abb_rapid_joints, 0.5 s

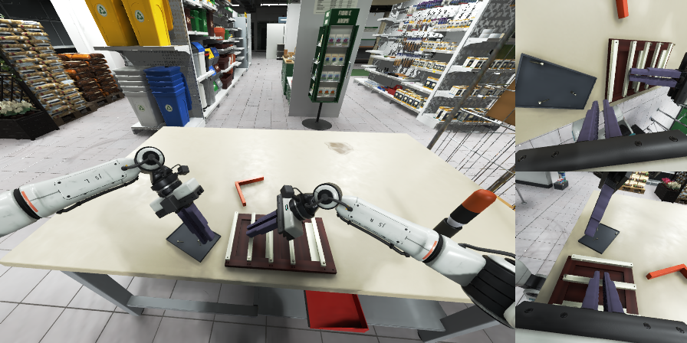R joints 54 30 -68 91 -88 55 -46, 468 46 38, 0 75 -66, 100 0 0, 9. L joints 69 51 -77 90 -67 83 41, 421 170 65, -29 -52 -81, 18 -86 48, 11. Torso joints 297. Base. Head 4 38. Camera 156 6 519, 79 5 -61, 7 -100 0
T_ROB_R: MoveAbsJ [54.4,30.2,-67.9,91.4,-87.9,54.8,-45.7], vmax, fine, tool0;
T_ROB_R: g_MoveTo 8.9;
T_ROB_L: MoveAbsJ [69.4,51.4,-76.6,90.5,-66.7,82.8,40.7], vmax, fine, tool0;
T_ROB_L: g_MoveTo 11.2;
Set_torso [297.0];
Set_base [0.0,0.0,0.0];
Set_head [4.0,37.9];

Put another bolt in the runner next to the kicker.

T_ROB_R: MoveAbsJ [54.3,30.1,-68.1,91.1,-87.9,55.0,-45.8], vmax, fine, tool0;
T_ROB_R: g_MoveTo 9.4;
T_ROB_L: MoveAbsJ [72.4,46.8,-79.7,78.9,-64.2,91.3,55.1], vmax, fine, tool0;
Set_base [0.0,-0.1,0.0];
